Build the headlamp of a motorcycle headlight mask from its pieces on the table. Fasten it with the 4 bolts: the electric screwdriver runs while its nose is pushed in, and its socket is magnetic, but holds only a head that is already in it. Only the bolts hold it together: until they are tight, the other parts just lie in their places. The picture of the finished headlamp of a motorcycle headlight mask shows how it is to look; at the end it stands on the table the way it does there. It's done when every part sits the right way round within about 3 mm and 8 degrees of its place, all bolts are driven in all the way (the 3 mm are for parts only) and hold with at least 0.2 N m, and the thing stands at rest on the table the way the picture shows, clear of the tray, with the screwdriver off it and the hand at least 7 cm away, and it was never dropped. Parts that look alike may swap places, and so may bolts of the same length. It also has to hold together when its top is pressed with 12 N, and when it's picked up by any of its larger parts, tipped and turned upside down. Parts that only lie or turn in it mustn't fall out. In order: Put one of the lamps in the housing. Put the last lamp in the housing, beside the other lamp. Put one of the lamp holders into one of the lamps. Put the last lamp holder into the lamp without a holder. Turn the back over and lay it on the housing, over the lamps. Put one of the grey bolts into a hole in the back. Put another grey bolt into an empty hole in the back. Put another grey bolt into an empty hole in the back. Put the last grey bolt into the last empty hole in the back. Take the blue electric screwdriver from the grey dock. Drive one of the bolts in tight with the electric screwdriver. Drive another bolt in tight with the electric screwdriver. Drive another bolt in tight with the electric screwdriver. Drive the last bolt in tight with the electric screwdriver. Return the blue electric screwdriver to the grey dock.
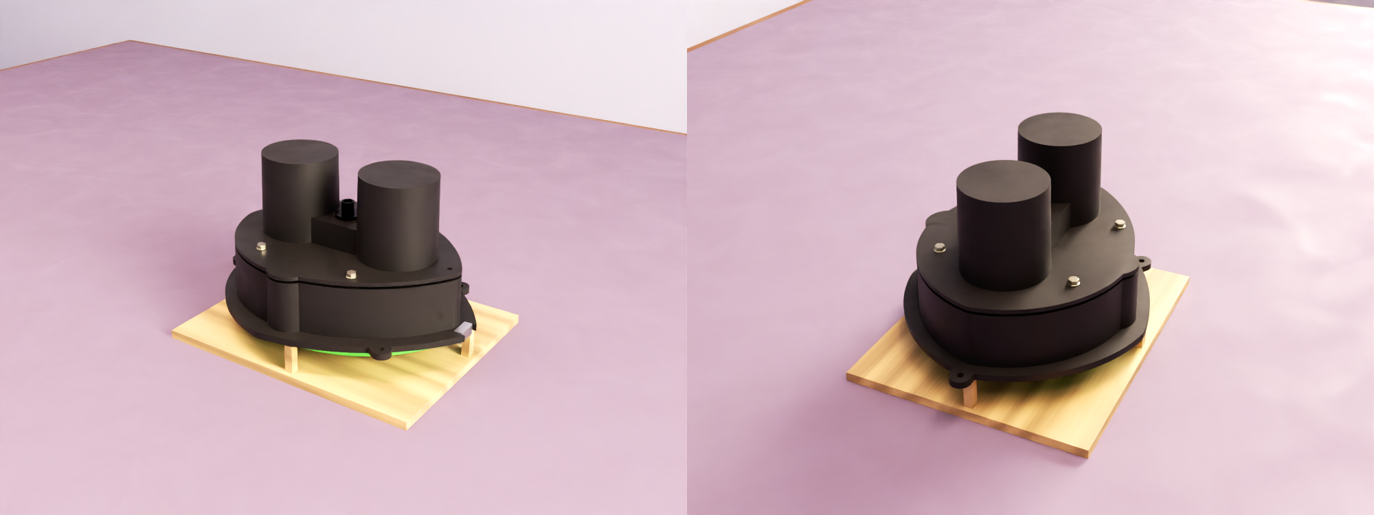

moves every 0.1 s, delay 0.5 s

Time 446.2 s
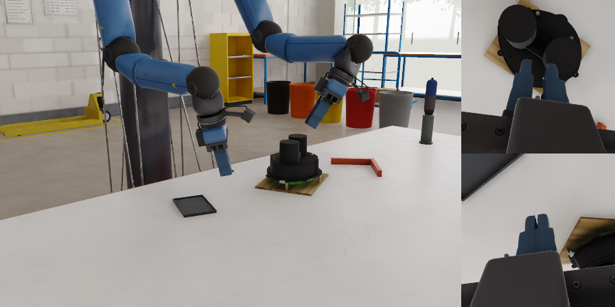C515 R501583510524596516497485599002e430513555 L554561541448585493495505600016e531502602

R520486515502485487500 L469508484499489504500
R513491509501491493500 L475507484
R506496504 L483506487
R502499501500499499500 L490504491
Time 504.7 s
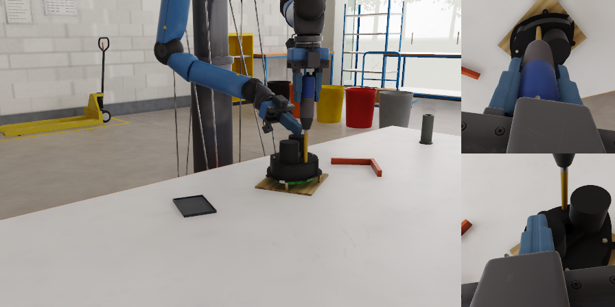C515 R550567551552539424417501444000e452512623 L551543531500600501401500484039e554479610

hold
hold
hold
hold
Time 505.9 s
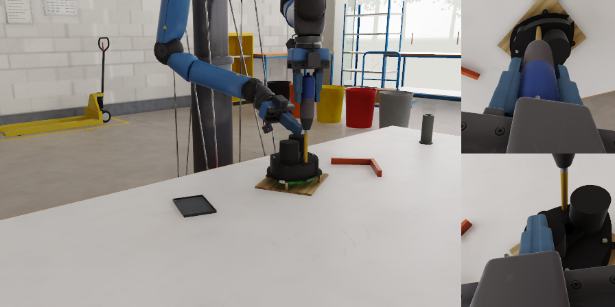C515 R550567551552539424417501444000e452512623 L552544531500600501401500483039e554479610

hold
hold
hold
hold
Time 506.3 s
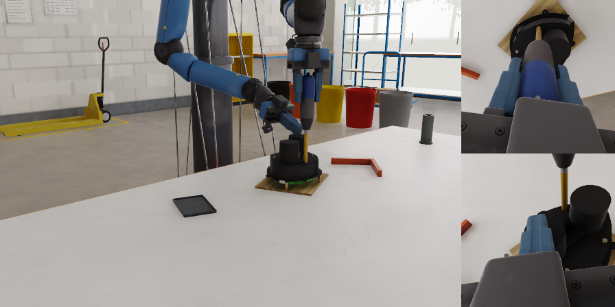C515 R550567551552539424417501444000e452512623 L552544531500600501401500483039e554479610

hold
hold
hold
hold
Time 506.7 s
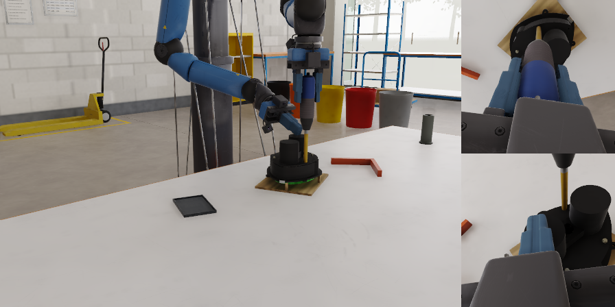C515 R550567551552539424417501444000e452512623 L552544531500600501401500483039e554479610

hold
hold
hold
hold
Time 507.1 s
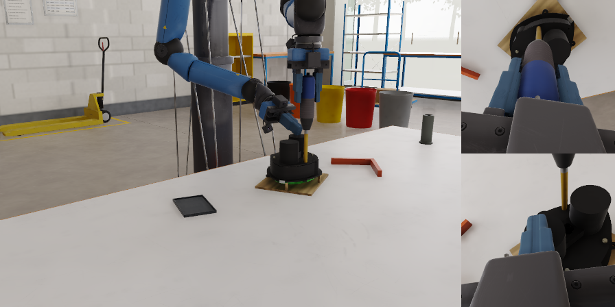C515 R550567551552539424417501444000e452512623 L552544531500600501401500483039e554479610

hold
hold
hold
hold
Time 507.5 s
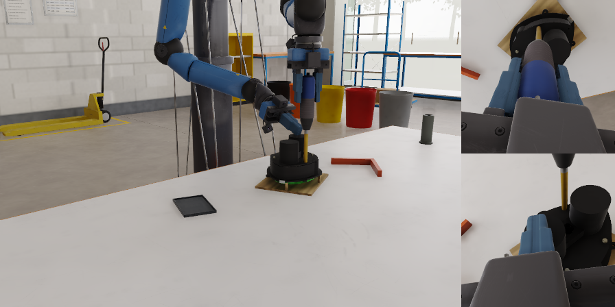C515 R550567551552539424417501444000e452512623 L552544531500600501401500483039e554479610

hold
hold
hold
hold
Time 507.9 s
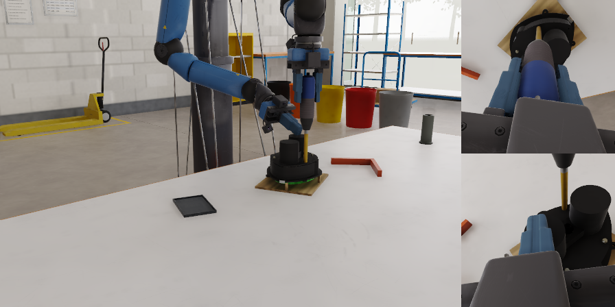C515 R550567551552539424417501444000e452512623 L552544531500600501401500484039e554479610

hold
hold
hold
hold
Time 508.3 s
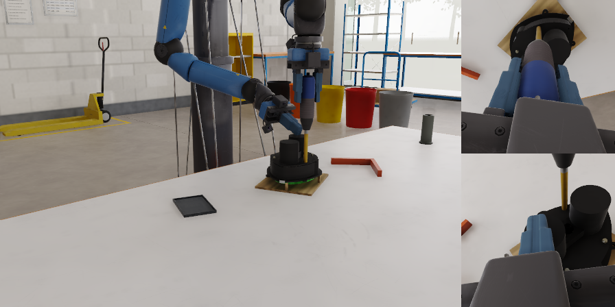C515 R550567551552539424417501444000e452512623 L552544531500600501401500484039e554479610

hold
hold
hold
hold
